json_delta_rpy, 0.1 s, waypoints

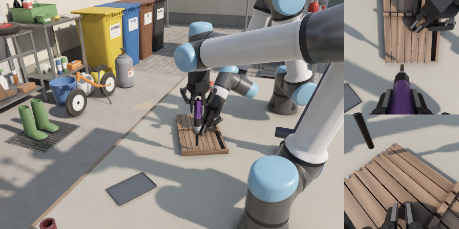R 362 -1 812, 21 59 -78, 94 -34 0, 10. L 349 137 980, 0 0 -100, -90 -44 0, 27. Camera 72 1046 1454, 34 -82 -47, -93 -38 -2

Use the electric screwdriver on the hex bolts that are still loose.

{"right": {"position": {"x": -0.9, "y": 0.1, "z": -9.4}, "rotation": {"roll": -0.9, "pitch": 0.7, "yaw": -0.3}}, "left": {"position": {"x": 2.9, "y": -2.5, "z": -7.5}, "rotation": {"roll": 0.2, "pitch": 0.0, "yaw": -0.1}, "grip": 0.20}}
